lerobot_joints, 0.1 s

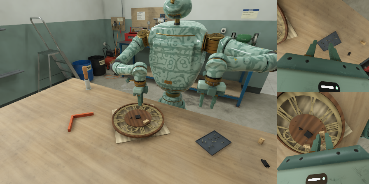R joints 65 21 -67 101 106 -128 15, 455 -64 91, 1 2 -100, -98 -20 -1, 16. L joints 87 65 -80 121 121 -112 106, 424 291 173, 0 0 -100, -24 97 0, 39. Torso joints 286. Base. Camera 1098 306 578, -75 -45 -49, -51 86 -1
{"right_j1.pos": 65.5, "right_j2.pos": 20.8, "right_j3.pos": -67.4, "right_j4.pos": 101.5, "right_j5.pos": 105.9, "right_j6.pos": -128.1, "right_j7.pos": 14.9, "right_grip.pos": 15, "left_j1.pos": 86.8, "left_j2.pos": 64.8, "left_j3.pos": -79.6, "left_j4.pos": 120.9, "left_j5.pos": 121.2, "left_j6.pos": -111.8, "left_j7.pos": 106.0, "left_grip.pos": 36, "t1.pos": 285.8, "forward.pos": 0.0, "left.pos": 0.0, "turn_left.pos": 0.0}

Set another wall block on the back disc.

{"right_j1.pos": 64.8, "right_j2.pos": 20.4, "right_j3.pos": -67.7, "right_j4.pos": 100.3, "right_j5.pos": 105.4, "right_j6.pos": -128.1, "right_j7.pos": 12.8, "right_grip.pos": 0, "left_j1.pos": 86.7, "left_j2.pos": 64.7, "left_j3.pos": -79.6, "left_j4.pos": 120.8, "left_j5.pos": 121.2, "left_j6.pos": -111.8, "left_j7.pos": 106.0, "left_grip.pos": 36, "t1.pos": 285.8, "forward.pos": 0.0, "left.pos": 0.0, "turn_left.pos": 0.0}
